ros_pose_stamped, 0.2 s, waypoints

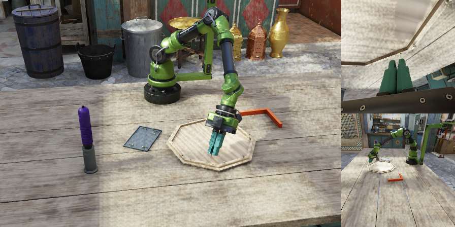R 537 96 821, 43 -36 -83, 68 73 4, 6. Camera 1481 -205 1527, -86 14 -50, 16 99 1
pose: {position: {x: 0.5372, y: 0.0959, z: 0.8207}, orientation: {x: 0.355, y: 0.888, z: -0.091, w: 0.279}}
gripper: {position: 0.0061}

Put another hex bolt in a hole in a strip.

pose: {position: {x: 0.5421, y: 0.1020, z: 0.8116}, orientation: {x: 0.339, y: 0.889, z: -0.101, w: 0.291}}
gripper: {position: 0.0001}
